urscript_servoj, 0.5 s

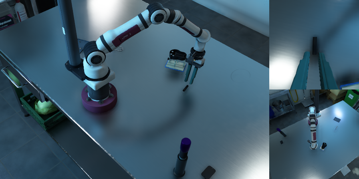R joints 28 55 76 -29 72 -50, 379 -241 44, -24 -4 -97, -13 99 -1, 17. Camera -563 -808 1102, 48 49 -73, 72 -70 1
servoj([0.4878, 0.9565, 1.3205, -0.5119, 1.2560, -0.8705])
rq_move(200)

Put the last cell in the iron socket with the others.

servoj([0.5900, 0.8135, 1.6554, -0.2908, 0.8401, -0.9291])
